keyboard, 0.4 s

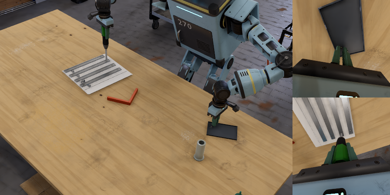R -206 1085 1867, 0 100 0, -60 0 80, 33. L 383 1250 1323, 0 100 0, -67 1 -74, 9. Base. Camera 2036, 2 64 77, 100 -3 0

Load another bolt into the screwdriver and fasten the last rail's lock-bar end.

R> f3 x33 L> d6 f6 s5
